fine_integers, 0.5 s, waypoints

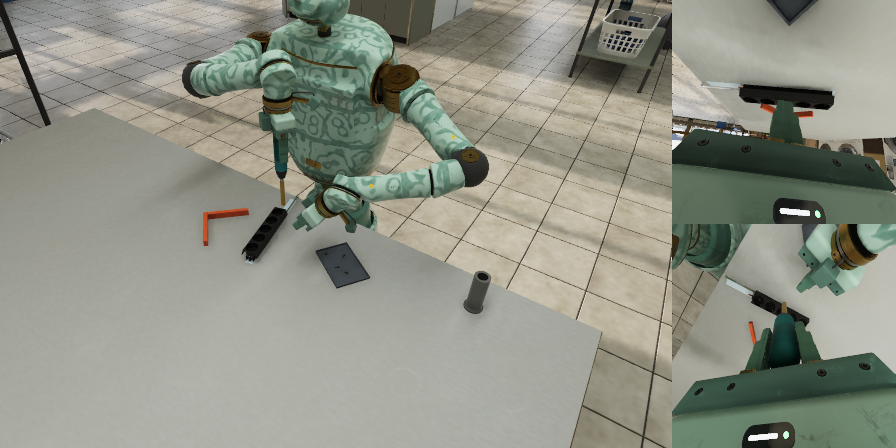R 419 88 279, -1 0 -100, 57 82 -1, 32. L 431 144 88, 5 -66 -75, 100 3 4, 0. Base. Camera 1184 725 866, -66 -41 -63, -54 84 3
41874,8789,27923,-9351,-29890,41,3181,43080,14364,8815,17702,17957,-6357,0,0,0,0

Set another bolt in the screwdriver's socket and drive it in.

42278,9127,28078,-9377,-29931,-41,2196,43825,27161,6033,22981,20096,-1060,1300,-4,0,2
